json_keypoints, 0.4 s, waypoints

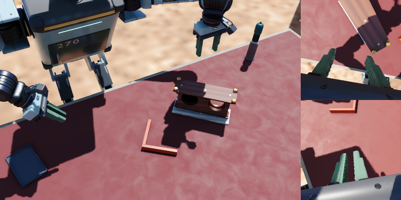R 475 -179 946, 21 61 -77, 94 -33 0, 13. L 468 384 1022, 2 0 -100, 1 -100 0, 60. Base. Camera 1166 -195 1727, -60 30 -74, 44 90 0
{"right": {"points": [449.7, -251.4, 1037.8, 459.7, -173.2, 945.9, 490.7, -184.1, 945.9]}, "left": {"points": [465.5, 383.8, 1142.0, 468.5, 343.5, 1022.1, 467.8, 423.8, 1021.9]}, "base": [0.0, 0.0, 0.000]}

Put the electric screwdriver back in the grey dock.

{"done": true}
